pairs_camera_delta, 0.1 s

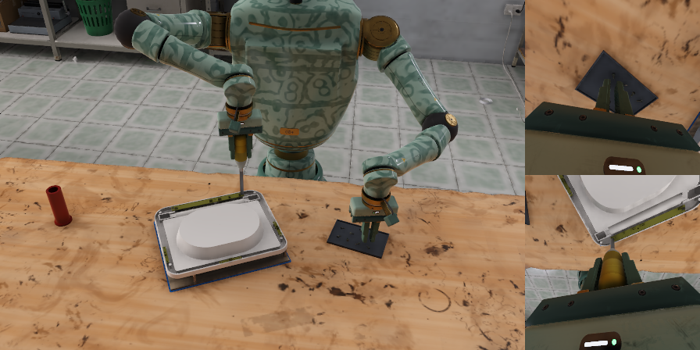R -58 -58 1317, 0 80 60, -99 8 -11, 33. L 278 162 1286, 0 80 60, -100 4 -4, 10. Base. Camera 937, 0 -80 -60

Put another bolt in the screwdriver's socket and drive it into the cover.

R: position x=+0 y=+0 z=+1 rotation rx=+0.3 ry=+0.0 rz=+0.0 grip=-33 | L: position x=+0 y=+0 z=+0 grip=+1 | base forward=+0 left=+0 turn_left=+0.0
